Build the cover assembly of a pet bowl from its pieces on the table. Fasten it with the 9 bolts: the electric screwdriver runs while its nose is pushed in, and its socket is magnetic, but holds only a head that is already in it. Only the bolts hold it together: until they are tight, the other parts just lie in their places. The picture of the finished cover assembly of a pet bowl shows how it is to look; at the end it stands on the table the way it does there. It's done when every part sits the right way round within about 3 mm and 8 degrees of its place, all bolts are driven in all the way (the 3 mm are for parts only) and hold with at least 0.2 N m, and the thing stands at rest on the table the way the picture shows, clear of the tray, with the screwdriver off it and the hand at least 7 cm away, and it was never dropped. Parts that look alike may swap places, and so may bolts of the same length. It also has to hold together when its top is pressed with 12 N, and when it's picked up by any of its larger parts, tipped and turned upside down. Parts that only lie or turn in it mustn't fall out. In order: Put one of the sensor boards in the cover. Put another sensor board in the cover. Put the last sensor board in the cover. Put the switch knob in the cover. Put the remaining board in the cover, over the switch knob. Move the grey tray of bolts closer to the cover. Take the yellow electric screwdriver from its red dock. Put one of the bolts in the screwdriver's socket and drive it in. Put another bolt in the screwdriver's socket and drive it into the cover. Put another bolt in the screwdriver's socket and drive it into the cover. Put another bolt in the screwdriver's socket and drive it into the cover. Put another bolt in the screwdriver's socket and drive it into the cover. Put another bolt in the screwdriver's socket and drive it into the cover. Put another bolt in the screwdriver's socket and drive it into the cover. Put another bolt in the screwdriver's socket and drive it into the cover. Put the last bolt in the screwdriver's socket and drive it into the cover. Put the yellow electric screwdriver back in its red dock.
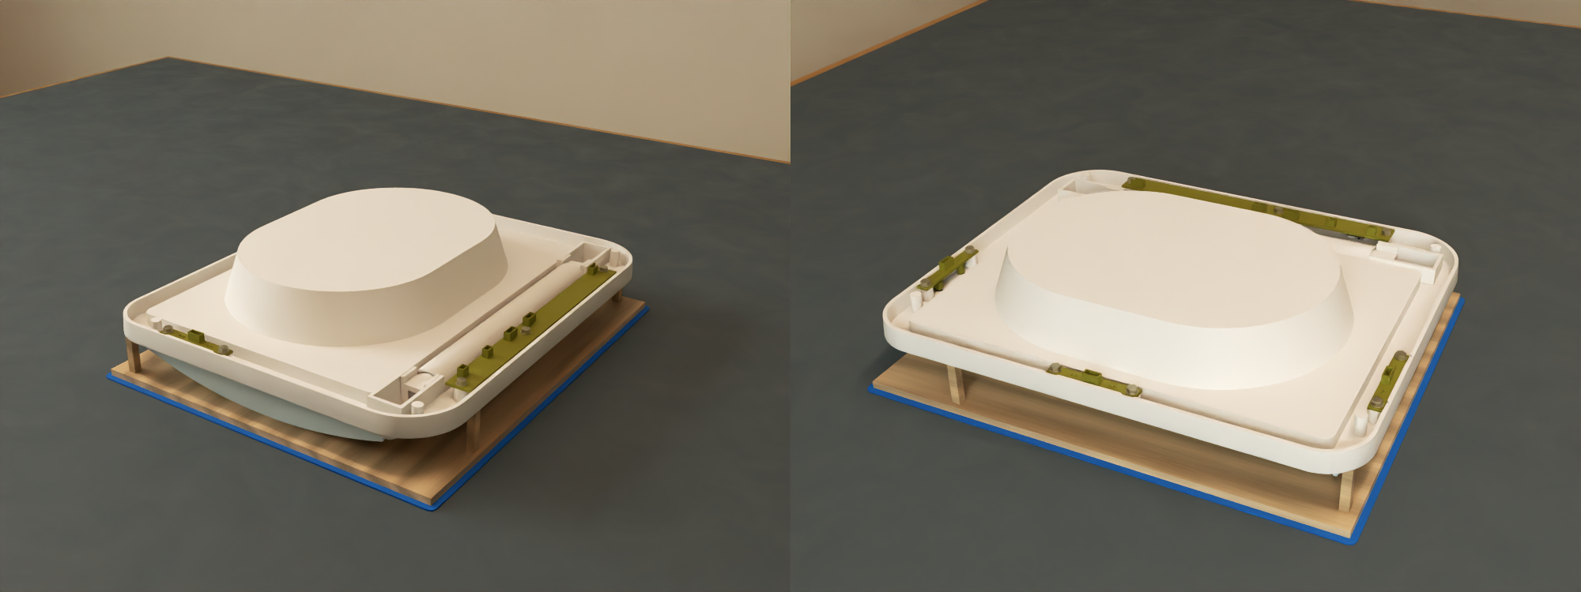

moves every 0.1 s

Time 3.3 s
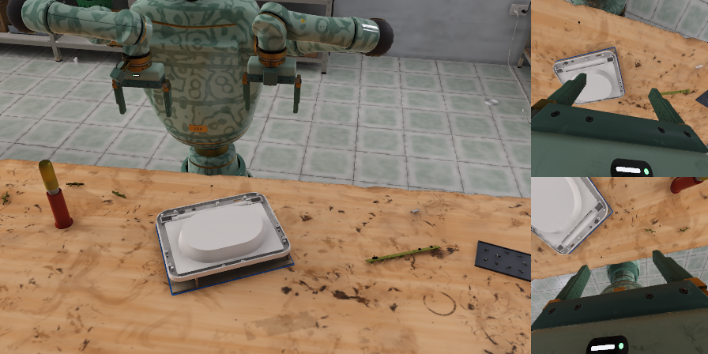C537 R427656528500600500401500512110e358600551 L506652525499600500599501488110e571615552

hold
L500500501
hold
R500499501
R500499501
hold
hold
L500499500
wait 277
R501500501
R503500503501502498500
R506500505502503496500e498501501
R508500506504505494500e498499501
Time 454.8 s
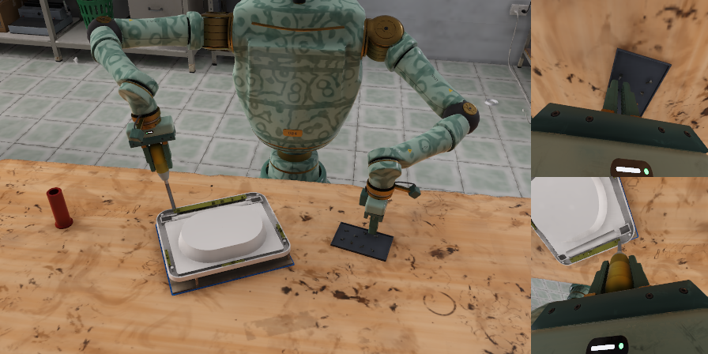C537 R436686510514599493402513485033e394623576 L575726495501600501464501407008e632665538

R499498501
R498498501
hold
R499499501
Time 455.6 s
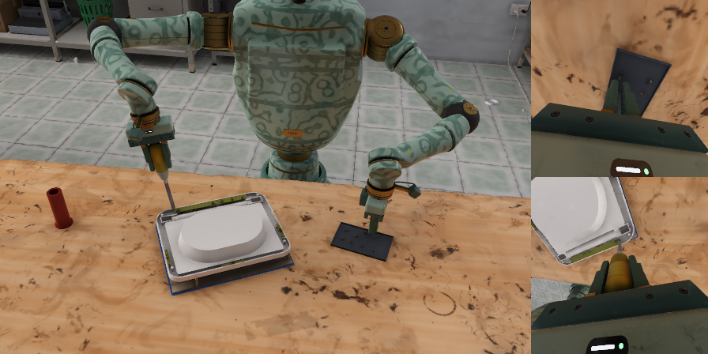C537 R436686510514599493402513485033e394622576 L575726495501600501464501407008e632665538

R507498498502500505500
R507498497502500505500
R506498497502500504500
R506498498502500504500
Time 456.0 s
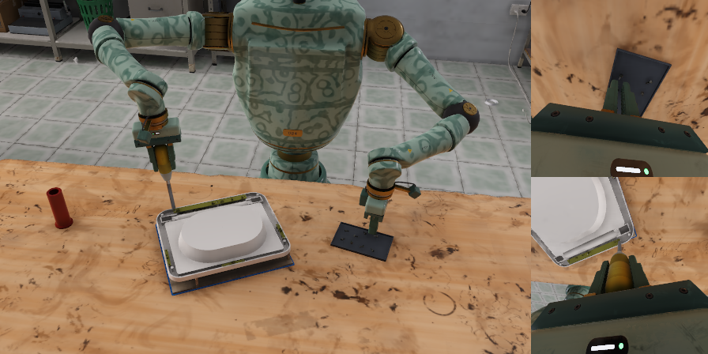C537 R439685508506600497401506486033e397620570 L575726495501600501464501407008e632665538

R505499498502500504500
R505499498502500504500
R504499498501500503500
R503499499
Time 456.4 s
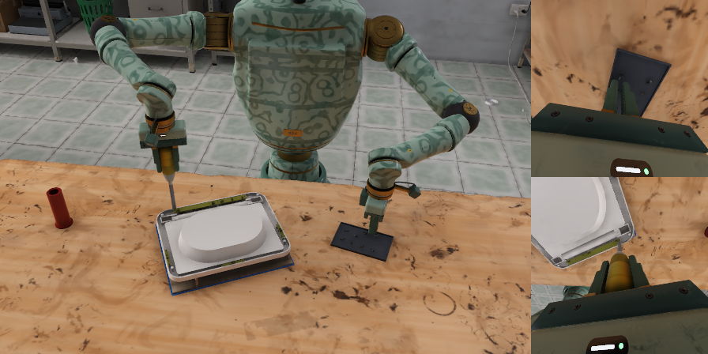C537 R441686507501600500401501486033e400618566 L575726495501600501464501407008e632665538

R501499500500500501500
hold
R500499501500500500500
hold
hold
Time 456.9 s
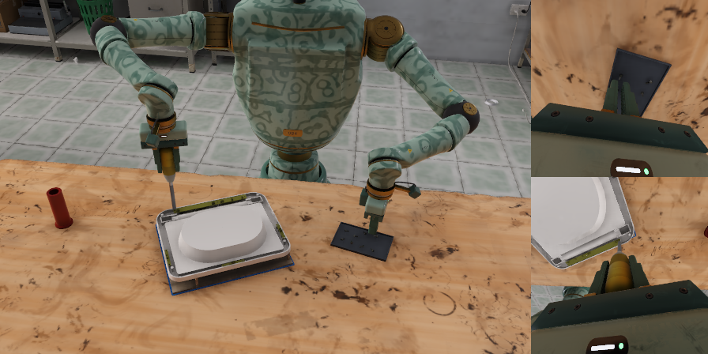C537 R441686507500600500401500486033e400618566 L575726495501600501464501407008e632665538

hold
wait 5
R501500501
hold
R500500501
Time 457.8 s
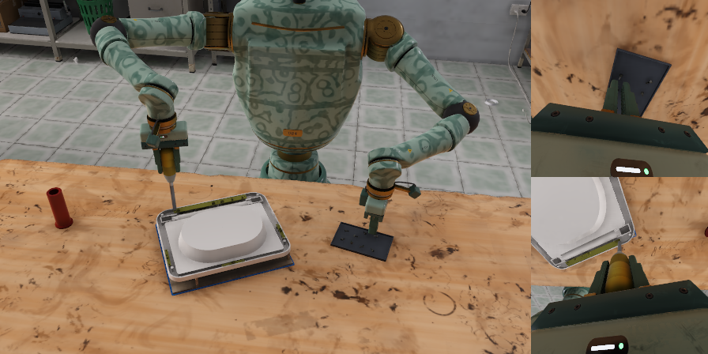C537 R441686507500600500401500486033e400619565 L575726495501600501464501407008e632665538

R500500501
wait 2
R500499500
hold
R501499500
hold
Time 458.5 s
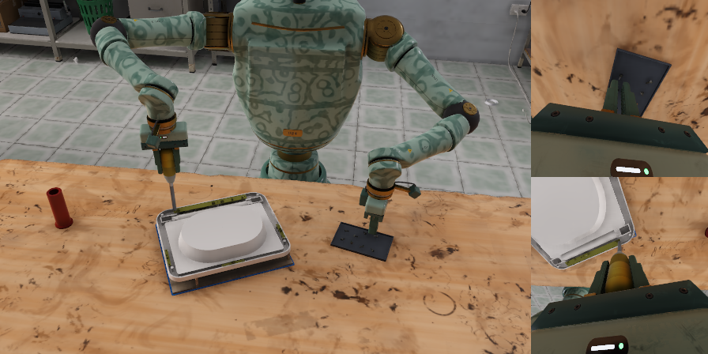C537 R441687507500600500401500486033e400619565 L575726495501600501464501407008e632665538

R501499500
R501499501
R501499502
R500499502
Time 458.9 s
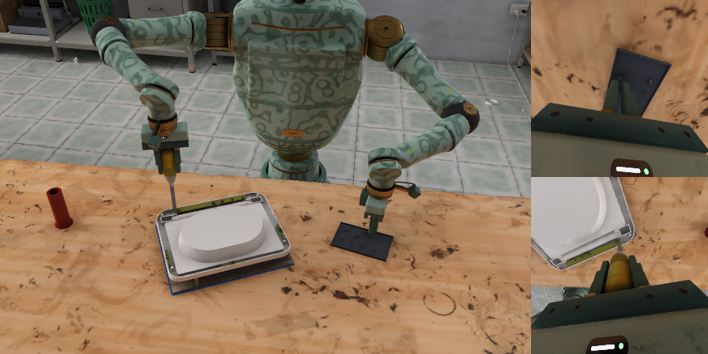C537 R442687507500600499401499486033e400619565 L575726495501600501464501407008e632665538

R499499502
R498499501
hold
R500499500
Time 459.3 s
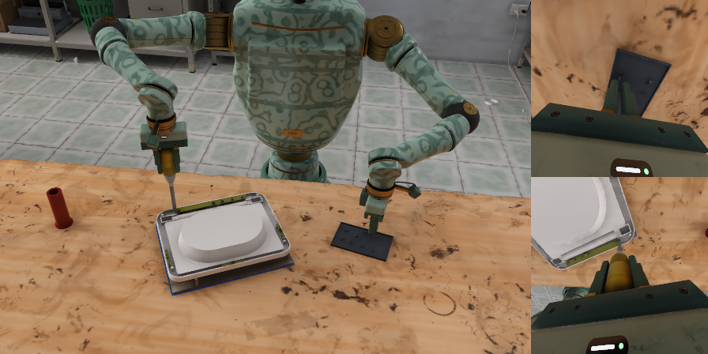C537 R441687507501600499401501486033e400619566 L575726495501600501464501407008e632665538

hold
hold
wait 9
R500498501
R499498501
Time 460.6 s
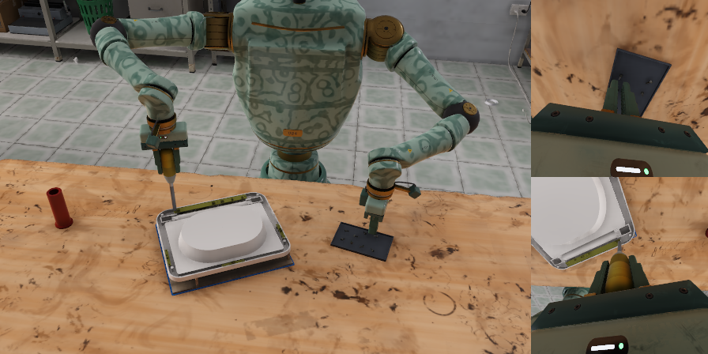C537 R441687507500600499401500486033e400619566 L575726495501600501464501407008e632665538

hold
R500499500
R501499499
hold
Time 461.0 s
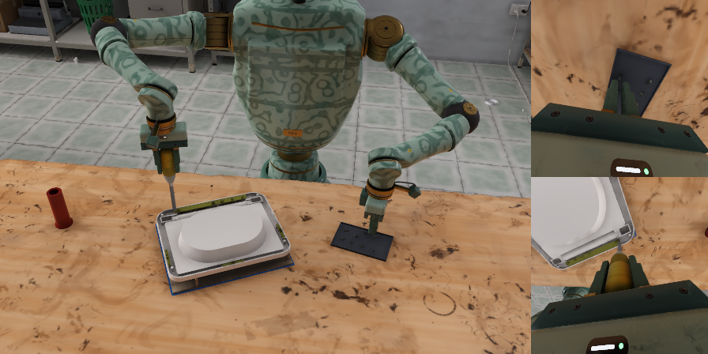C537 R441687507500600500401500486033e400619565 L575726495501600501464501407008e632665538

R501499501
R501499502
R501499502
hold
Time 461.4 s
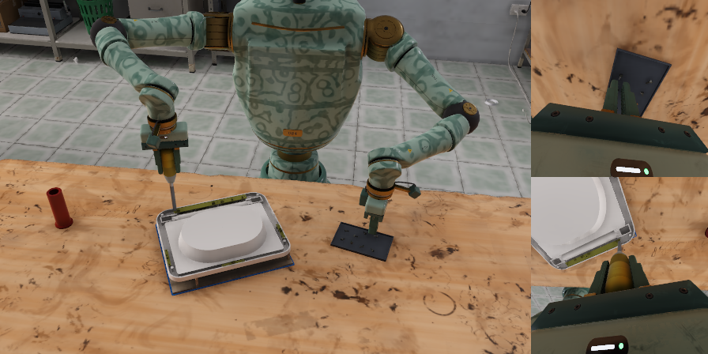C537 R442687507500600499401500486033e400619565 L575726495501600501464501407008e632665538

R500499502
R499499502
R499499501
R499500500
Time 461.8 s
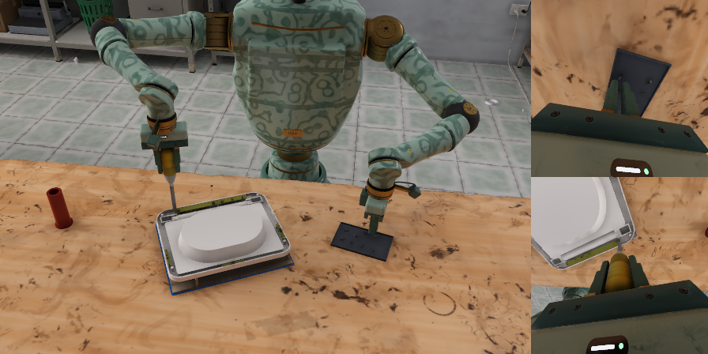C537 R441687507500600499401500486033e400619566 L575726495501600501464501407008e632665538

hold
hold
R500499501
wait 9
R500500501
R500501501
R500503501
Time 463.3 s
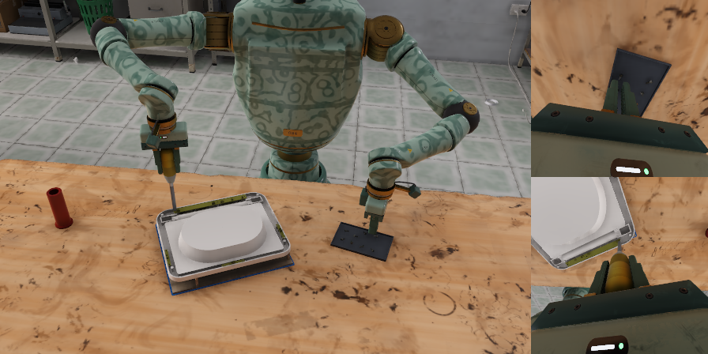C537 R441687507500600499401500486033e400619566 L575726495501600501464501407008e632665538

R500504500
R500504500501500500500
R500505501
hold
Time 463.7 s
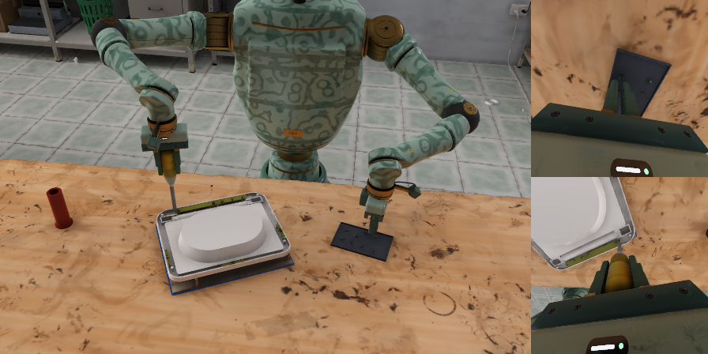C537 R442688507500600499401500486033e400619565 L575726495501600501464501407008e632665538

R500504501
hold
hold
R500504501
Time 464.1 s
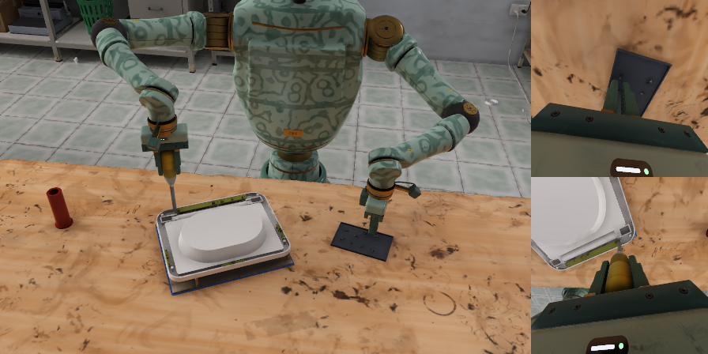C537 R442688507500600500401500486033e400619565 L575726495501600501464501407008e632665538

hold
hold
R500504501
hold
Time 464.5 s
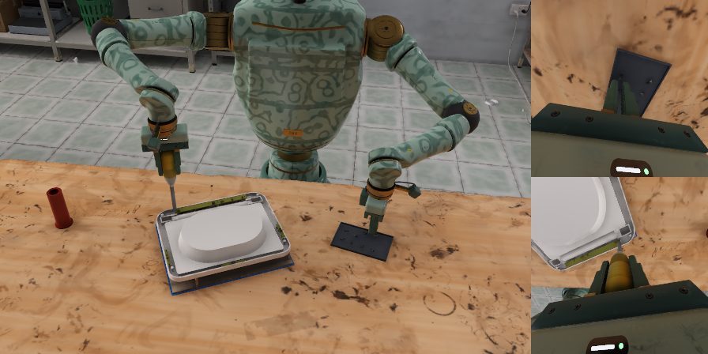C537 R442688507500600500401500486033e400619565 L575726495501600501464501407008e632665538

hold
hold
hold
R500504501
